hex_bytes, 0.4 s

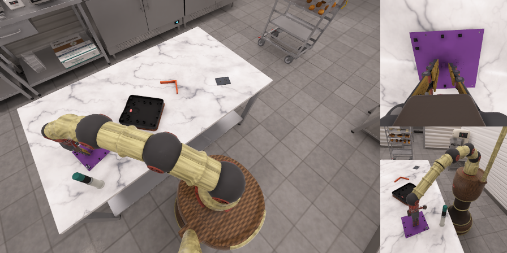R -615 946 358, 4 100 5, 64 -6 77, 28. Base. Camera 984, 1 88 48, 100 -1 0

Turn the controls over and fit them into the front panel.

8027FD86080D806806FFF800800800
